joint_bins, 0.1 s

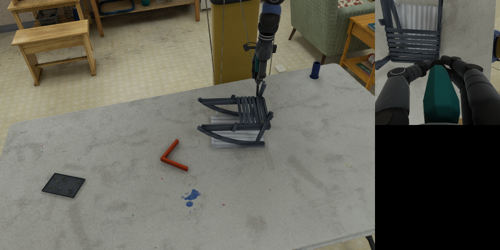R joints 101 33 -118 100 -72 5 -9, 760 -211 237, -3 -8 -100, -96 27 1, 18, tips 0 -24 176, 15 16 177, -15 18 177. Torso joints 840. Base. Camera 1867 -725 1038, -74 12 -66, 22 97 -7

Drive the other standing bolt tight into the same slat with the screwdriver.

128 128 128 128 128 128 128 5 128 128 128 128 128 128 128 128 128 128 128 128 128
